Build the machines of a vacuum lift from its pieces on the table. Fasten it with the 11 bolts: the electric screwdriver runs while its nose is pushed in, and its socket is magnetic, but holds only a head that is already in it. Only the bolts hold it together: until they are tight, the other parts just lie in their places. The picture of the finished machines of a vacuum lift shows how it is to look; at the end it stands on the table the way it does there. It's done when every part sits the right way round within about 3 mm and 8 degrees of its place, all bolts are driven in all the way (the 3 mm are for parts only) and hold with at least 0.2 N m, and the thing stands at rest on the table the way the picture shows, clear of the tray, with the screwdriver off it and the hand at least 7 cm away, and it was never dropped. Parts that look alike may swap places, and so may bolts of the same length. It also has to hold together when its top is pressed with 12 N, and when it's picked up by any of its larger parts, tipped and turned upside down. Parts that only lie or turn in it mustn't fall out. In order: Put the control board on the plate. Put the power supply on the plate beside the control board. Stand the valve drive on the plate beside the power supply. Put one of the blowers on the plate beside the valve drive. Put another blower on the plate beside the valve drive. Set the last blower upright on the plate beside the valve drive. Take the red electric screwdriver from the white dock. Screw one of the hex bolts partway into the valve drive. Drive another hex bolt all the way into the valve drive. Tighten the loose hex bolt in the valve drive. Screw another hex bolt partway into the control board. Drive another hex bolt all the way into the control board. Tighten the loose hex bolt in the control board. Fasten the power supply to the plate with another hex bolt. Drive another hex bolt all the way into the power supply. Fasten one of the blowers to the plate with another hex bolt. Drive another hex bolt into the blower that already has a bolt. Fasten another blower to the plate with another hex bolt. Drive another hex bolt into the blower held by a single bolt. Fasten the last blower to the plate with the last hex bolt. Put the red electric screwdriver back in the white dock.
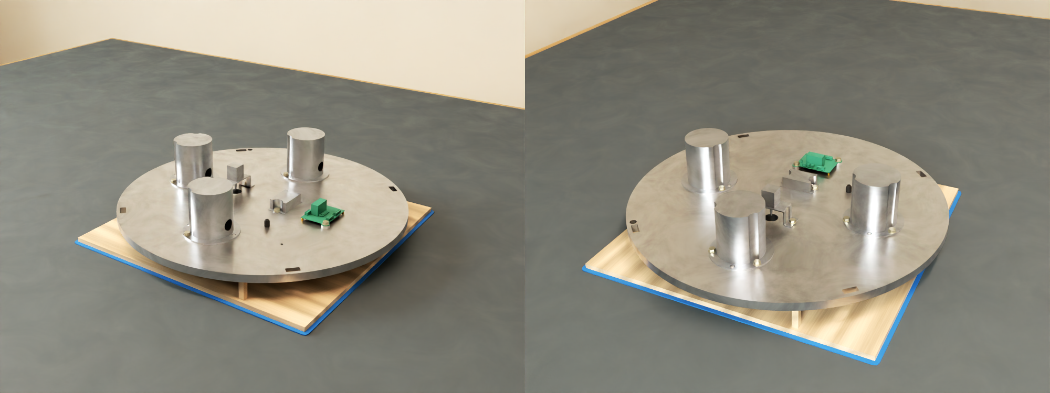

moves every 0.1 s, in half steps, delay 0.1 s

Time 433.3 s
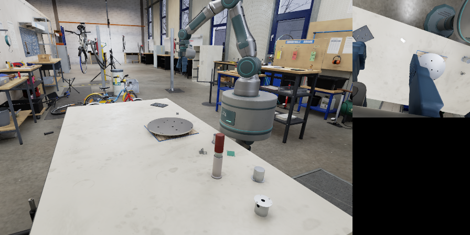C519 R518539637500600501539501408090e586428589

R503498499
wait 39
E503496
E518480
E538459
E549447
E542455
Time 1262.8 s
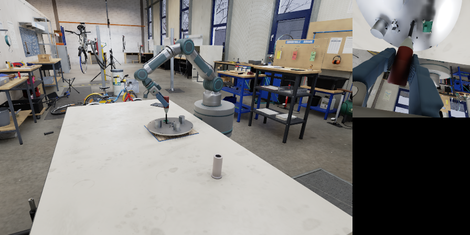C519 R488587576564577508487500599037e518494618

hold
hold
hold
hold
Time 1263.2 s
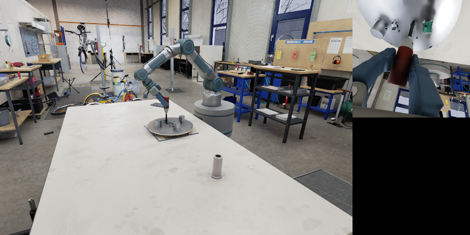C519 R488587576564577509487500599037e517495618

R502504500
hold
hold
hold
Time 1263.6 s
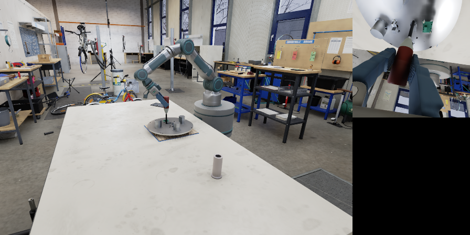C519 R488588576564577509487500599037e517495618

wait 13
R502502500
R502498500
R502492502
R502484502
R502480502
R500472502
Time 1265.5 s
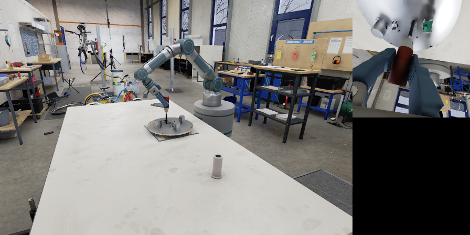C519 R488586576564577509487499599037e518493618

R498472500
hold
R502492502
hold
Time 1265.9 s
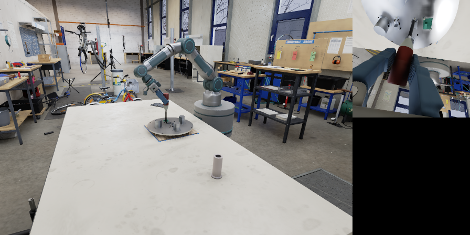C519 R488582576563577509487499599037e519493619

hold
hold
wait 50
R496494501
R484490498498500502500
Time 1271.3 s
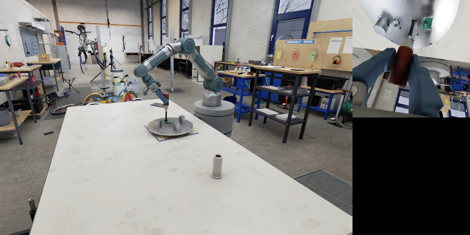C519 R488582576563577509487499599037e519493619

R464486496497502506500
R438478492495502507500
R416474494495506511500
R403470502493514511500
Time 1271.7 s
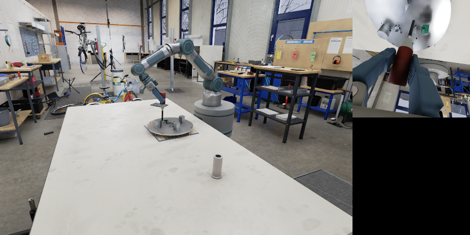C519 R480580575561579507488501599037e516495618

R405470519493524511500
R423474549493538507500
R446480575496550504500
R466488595496558500500
